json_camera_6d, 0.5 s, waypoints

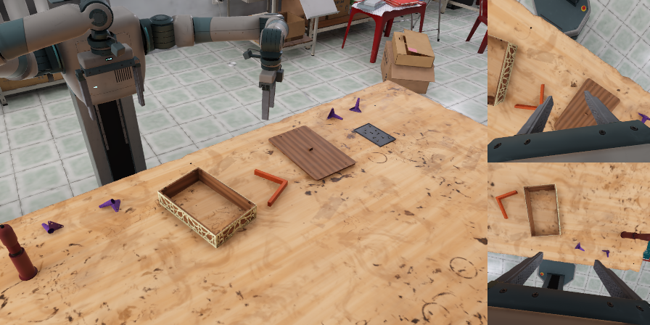R -353 -153 1091, 0 79 62, -83 34 -43, 128. L 88 -190 1411, -1 79 62, 26 -59 76, 79. Base. Camera 1684, 0 -79 -62
{"right": {"position": [-0.353, -0.153, 1.091], "rotation": [0.551, 0.515, -0.656, -0.834, 0.339, -0.435], "gripper": 0.128}, "left": {"position": [0.088, -0.190, 1.411], "rotation": [-0.964, -0.171, 0.202, 0.265, -0.594, 0.760], "gripper": 0.079}, "base": [0.000, 0.000, 0.000]}

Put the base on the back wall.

{"right": {"position": [-0.353, -0.153, 1.091], "rotation": [0.551, 0.516, -0.656, -0.834, 0.339, -0.434], "gripper": 0.128}, "left": {"position": [0.204, -0.145, 1.457], "rotation": [-0.977, 0.130, -0.167, -0.212, -0.600, 0.772], "gripper": 0.057}, "base": [0.000, 0.000, 0.000]}
